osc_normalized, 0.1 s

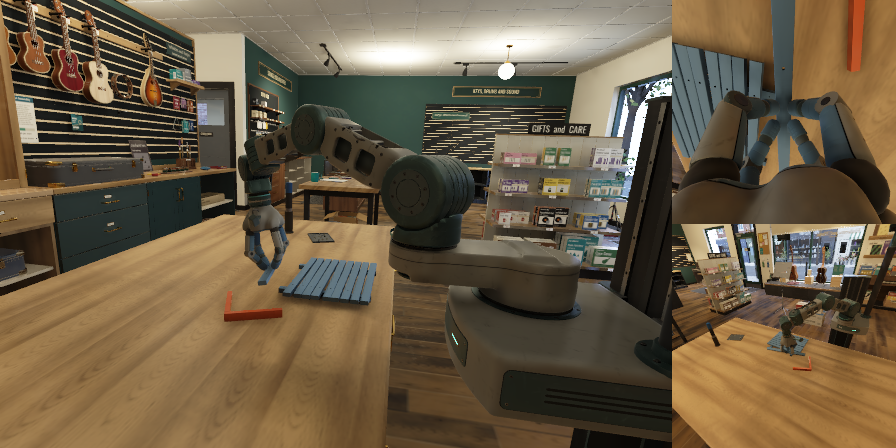R 601 -301 83, -16 1 -99, 80 -58 -14, 22, tips 0 -21 156, 20 0 156, 0 20 156, -21 0 157. Base. Camera 277 583 398, 16 -96 -21, -99 -17 4

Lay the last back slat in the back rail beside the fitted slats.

[-0.011, -0.080, -0.030, -0.001, 0.004, -0.075, 0.91, 0.000, 0.000, 0.000, 0.000, 0.000, 0.000, 0.000, 0.000, 0.000, 0.000, 0.000, 0.000, 0.000, 0.000, 0.000]
